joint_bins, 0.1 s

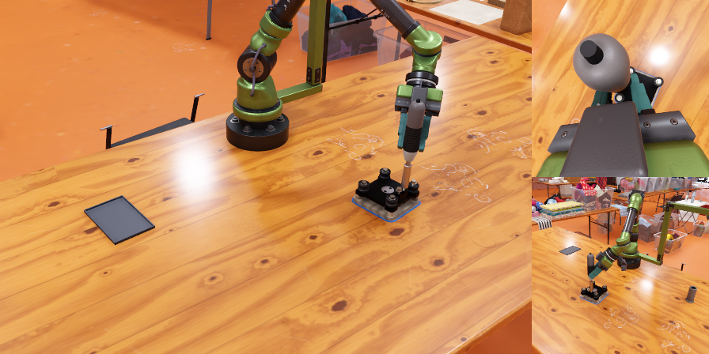R joints -40 24 -16 103 -59 62 87, 455 82 161, 40 -51 -77, -79 -62 0, 33. Camera 1199 -852 815, -68 50 -54, 59 81 1

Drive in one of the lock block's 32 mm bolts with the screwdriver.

128 128 128 128 128 128 128 0
